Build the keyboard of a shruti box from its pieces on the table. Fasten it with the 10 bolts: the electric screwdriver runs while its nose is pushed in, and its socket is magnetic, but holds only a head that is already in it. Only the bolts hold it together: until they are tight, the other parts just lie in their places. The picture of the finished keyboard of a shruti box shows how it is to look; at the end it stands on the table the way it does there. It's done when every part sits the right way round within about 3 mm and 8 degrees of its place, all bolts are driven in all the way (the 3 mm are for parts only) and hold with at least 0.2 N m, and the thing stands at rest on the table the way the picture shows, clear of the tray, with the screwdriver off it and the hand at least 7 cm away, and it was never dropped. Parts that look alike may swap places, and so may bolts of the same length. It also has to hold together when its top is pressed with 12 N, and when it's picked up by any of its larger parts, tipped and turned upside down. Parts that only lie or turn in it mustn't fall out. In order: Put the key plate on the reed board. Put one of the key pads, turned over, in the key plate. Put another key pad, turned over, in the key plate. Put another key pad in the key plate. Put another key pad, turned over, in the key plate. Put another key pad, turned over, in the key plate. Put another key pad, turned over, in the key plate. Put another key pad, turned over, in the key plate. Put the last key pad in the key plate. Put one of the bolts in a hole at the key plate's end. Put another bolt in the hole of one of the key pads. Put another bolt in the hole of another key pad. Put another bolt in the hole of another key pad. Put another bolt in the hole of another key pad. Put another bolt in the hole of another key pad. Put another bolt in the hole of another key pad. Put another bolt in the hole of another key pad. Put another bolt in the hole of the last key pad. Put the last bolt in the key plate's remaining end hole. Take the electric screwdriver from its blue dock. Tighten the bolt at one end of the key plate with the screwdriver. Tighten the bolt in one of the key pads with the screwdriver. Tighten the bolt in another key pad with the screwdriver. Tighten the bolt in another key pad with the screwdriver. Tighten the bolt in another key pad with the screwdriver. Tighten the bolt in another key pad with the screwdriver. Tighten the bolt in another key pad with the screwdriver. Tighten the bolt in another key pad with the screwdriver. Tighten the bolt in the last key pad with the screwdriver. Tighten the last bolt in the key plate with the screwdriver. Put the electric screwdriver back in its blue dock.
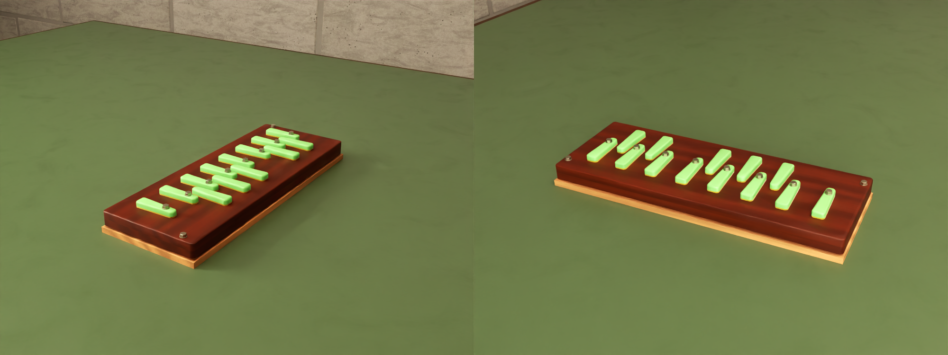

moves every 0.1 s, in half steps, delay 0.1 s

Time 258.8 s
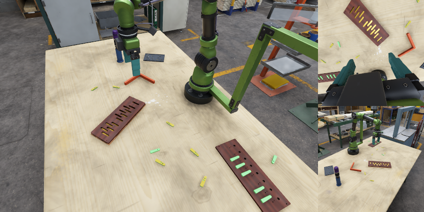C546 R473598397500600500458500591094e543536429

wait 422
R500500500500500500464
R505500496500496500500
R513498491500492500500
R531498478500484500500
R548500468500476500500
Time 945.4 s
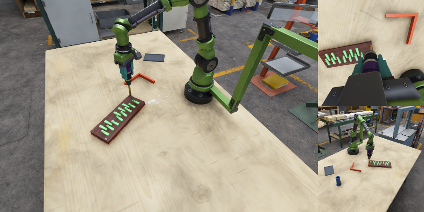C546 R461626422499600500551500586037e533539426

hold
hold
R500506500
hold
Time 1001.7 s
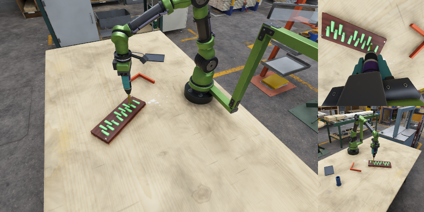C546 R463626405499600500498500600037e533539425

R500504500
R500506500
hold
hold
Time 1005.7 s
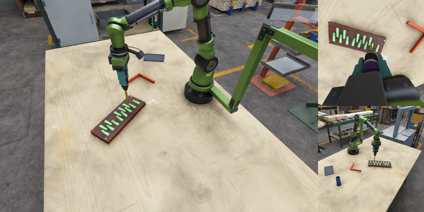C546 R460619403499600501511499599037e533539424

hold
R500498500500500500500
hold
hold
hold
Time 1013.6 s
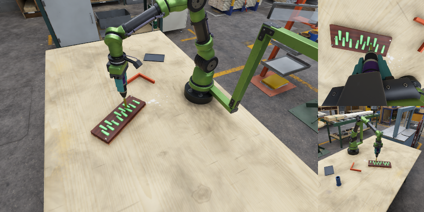C546 R459625398499600501515500599037e529541421

R500508500
hold
R500506500
hold
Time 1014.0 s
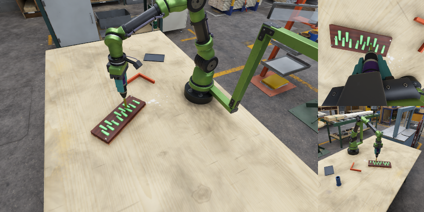C546 R459625398499600501515499599037e529541421

R500508500
hold
R500506500
hold
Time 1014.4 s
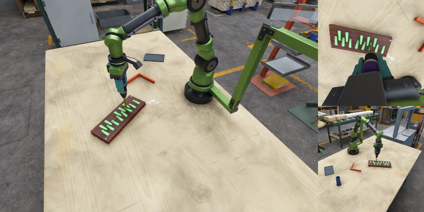C546 R459626398499600501515499599037e529541421

hold
hold
hold
hold
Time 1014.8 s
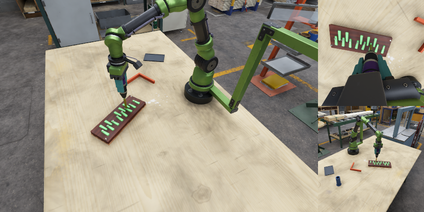C546 R459626398499600501515499599037e529541421

R500506500
hold
hold
R500506500
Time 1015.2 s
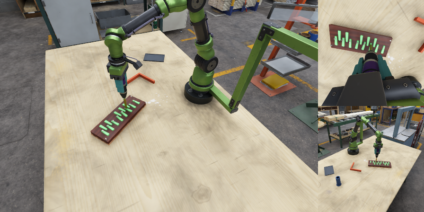C546 R459626398499600501515499599037e528541421

R500508500
hold
R500506500
hold
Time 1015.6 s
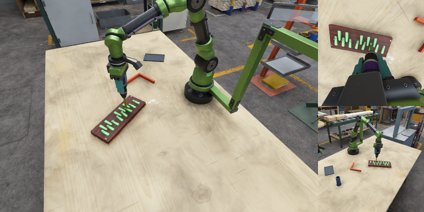C546 R459626398499600501515499599037e528541421

hold
hold
R500508500
hold
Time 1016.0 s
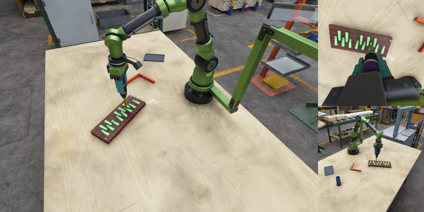C546 R459626398499600501515499599037e528541421

hold
hold
hold
R500508500
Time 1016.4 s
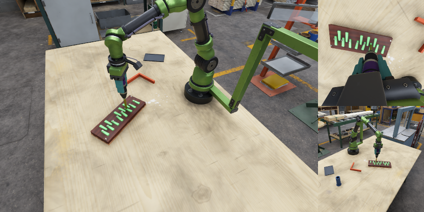C546 R459626398499600501515499599037e528542421

hold
hold
hold
hold
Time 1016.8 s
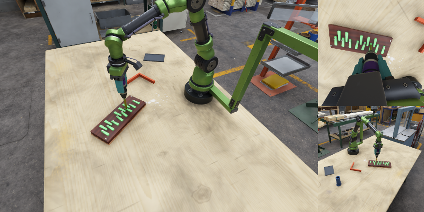C546 R459626398499600501515499599037e528542421

hold
R500508500
hold
hold
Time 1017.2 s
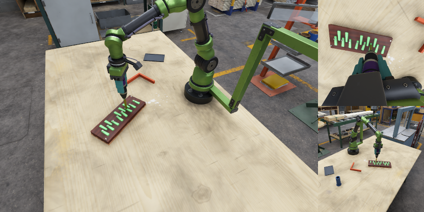C546 R459627398499600501515499599037e528542421

hold
hold
hold
hold
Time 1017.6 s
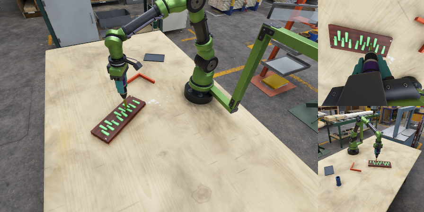C546 R459627398499600501515499599037e528542421

hold
hold
hold
R500508500
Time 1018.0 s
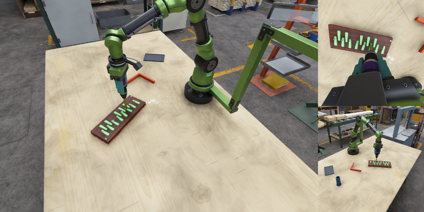C546 R459627398499600501515499599037e528542421

hold
hold
hold
hold
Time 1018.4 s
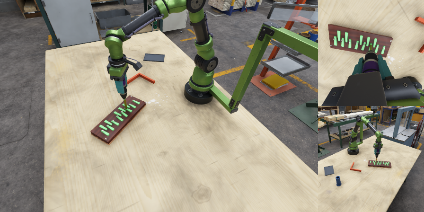C546 R459627398499600501515499599037e528542421

hold
hold
hold
hold
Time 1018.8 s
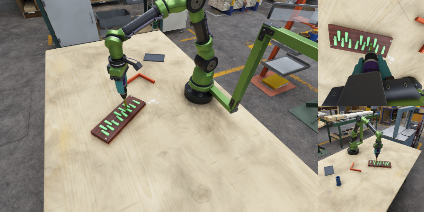C546 R459627398499600501515499599037e528542421

hold
hold
hold
hold
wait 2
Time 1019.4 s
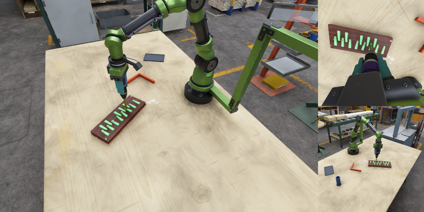C546 R459627398499600501515499599037e528542421

hold
R500498500500496500500
R500488500500492500500
R502466499500492500500
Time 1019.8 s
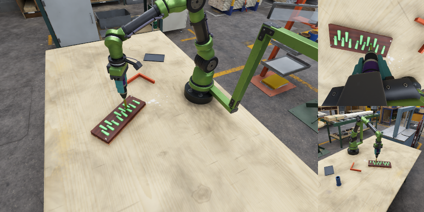C546 R459626398499600501513499599037e528542421

R500448500500498500500
R498456497500508500500
R493482493498516501500
R490496490498522501500
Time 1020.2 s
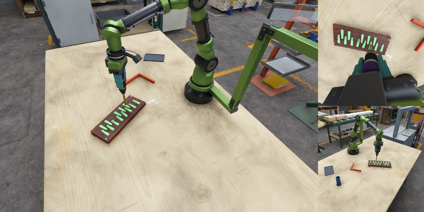C546 R458619397499600500517500599037e530541422

R489498491500526500500
R491498491500524500500
R493496493500520500500
R496496495500512500500
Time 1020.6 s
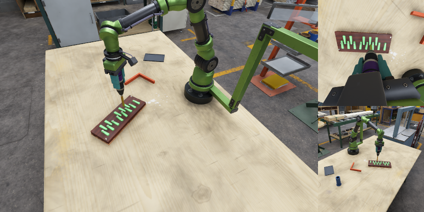C546 R457619396499600500532500595037e528542420

hold
hold
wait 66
R499500498
R495504494
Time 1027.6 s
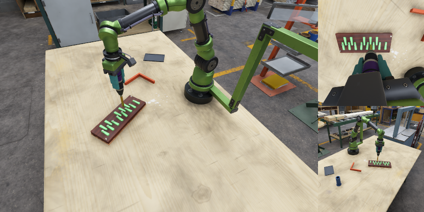C546 R456619395499600500535500594037e528542420

R493508487
R493514480
R493516480
R495512486
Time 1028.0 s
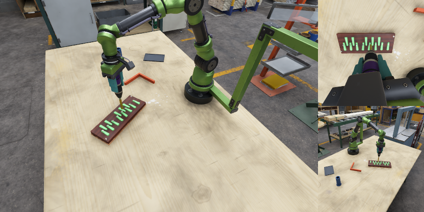C546 R455621392500600500535500594037e526543418

R497508492
hold
hold
hold
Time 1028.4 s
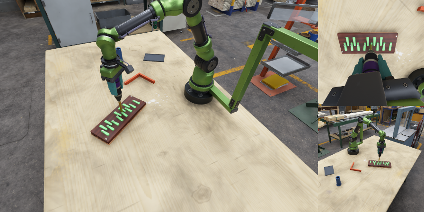C546 R454623391500600500535500594037e525544417

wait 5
R501500502
R501502502
R500502500
R500502500
R500502500
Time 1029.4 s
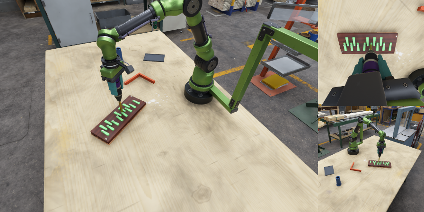C546 R454624391499600500535500594037e525544417

hold
hold
hold
hold
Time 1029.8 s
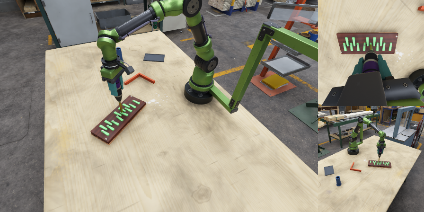C546 R454624391500600500535500594037e524544417

hold
hold
hold
hold
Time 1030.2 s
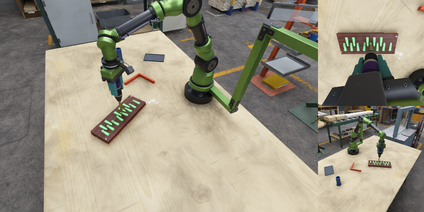C546 R454624391500600500535500594037e524544417

hold
R500500500
hold
R500502500
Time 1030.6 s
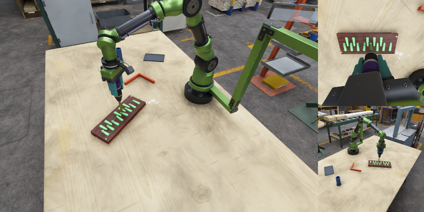C546 R454624391499600500535500594037e524544417

R500500500
hold
hold
hold
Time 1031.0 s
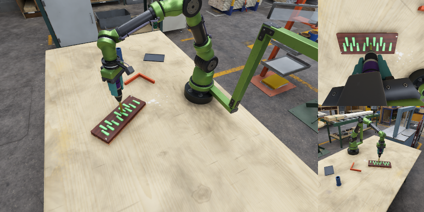C546 R455625391500600500535500594037e524544417

hold
hold
hold
hold
hold
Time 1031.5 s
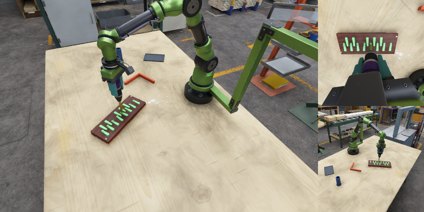C546 R455625391500600500535500594037e524544417

hold
hold
hold
hold
R500504500
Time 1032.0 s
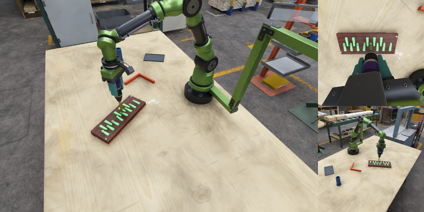C546 R455625391500600500535500594037e524544417

R500506500
hold
R500506500
hold
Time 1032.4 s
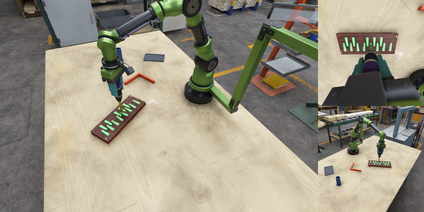C546 R455625391500600500535500594037e524544417

R500508500
hold
hold
hold
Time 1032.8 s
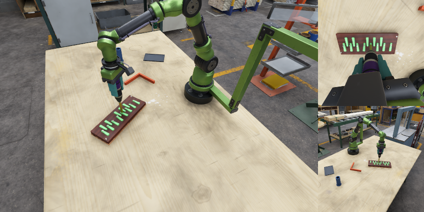C546 R455625391500600500535500594037e524544417

R500508500
hold
hold
hold
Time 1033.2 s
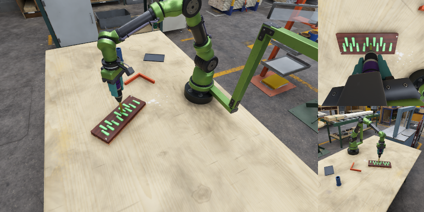C546 R454626391500600500535500594037e524544417

R500508500
hold
hold
hold
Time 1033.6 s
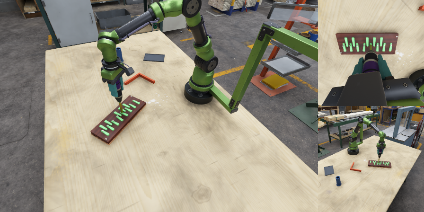C546 R454626391500600500535500594037e524544417

hold
hold
hold
hold
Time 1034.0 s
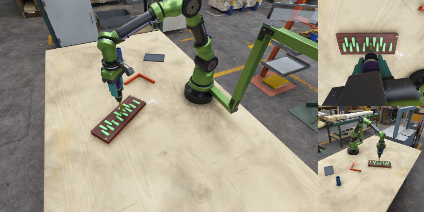C546 R454626391500600500535500594037e524544417

R500508500
hold
hold
hold
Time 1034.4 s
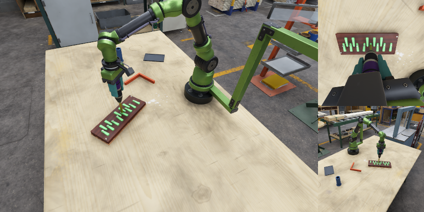C546 R454626391500600500535500594037e524544417

hold
hold
hold
hold
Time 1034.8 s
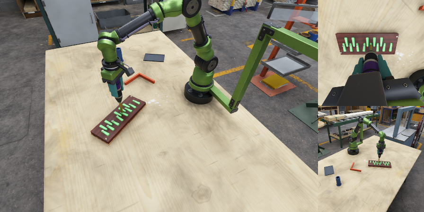C546 R454626391500600500535500594037e524544417

hold
hold
hold
R500508500
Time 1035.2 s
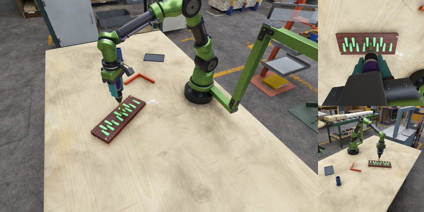C546 R454626391500600500535500594037e524544417

hold
R500506500
hold
hold
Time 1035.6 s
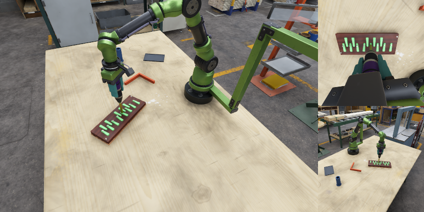C546 R454626391500600500535500594037e524544417

hold
hold
R500506500
hold
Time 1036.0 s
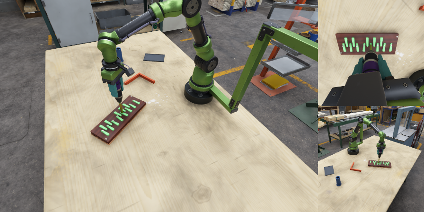C546 R454626391500600500535500594037e524544417

R500508500
hold
R500506500
hold
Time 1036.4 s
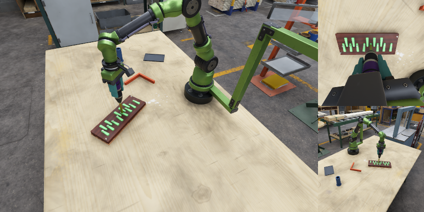C546 R454627391500600500535500594037e524545417

R500506500
R500508500
hold
hold
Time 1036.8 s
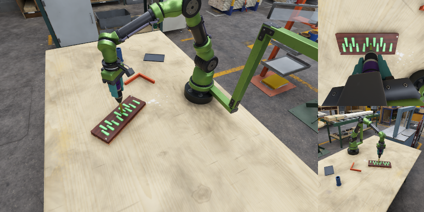C546 R454627391500600500535500594037e524545417

hold
hold
hold
R500508500
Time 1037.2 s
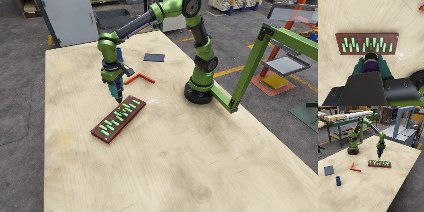C546 R454627391500600500535500594037e524545417

hold
hold
hold
hold
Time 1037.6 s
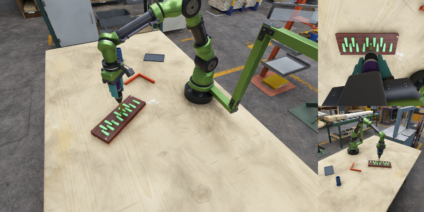C546 R455627391500600500535500594037e524545417

hold
hold
hold
hold
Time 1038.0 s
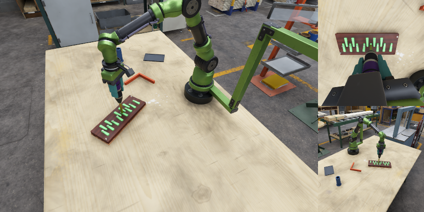C546 R455627391500600500535500594037e524545417

R500502500498498501500
R500496500498494501500
R500480500500492500500
R500458500
